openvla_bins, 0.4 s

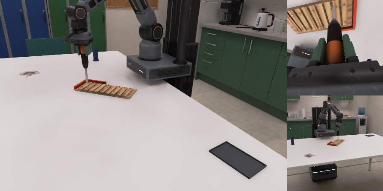R -297 -217 1078, 4 85 53, -96 -12 26, 33. Base. Camera 469, 3 -91 -41

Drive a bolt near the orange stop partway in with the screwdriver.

127 128 128 131 124 132 0 128 128 128
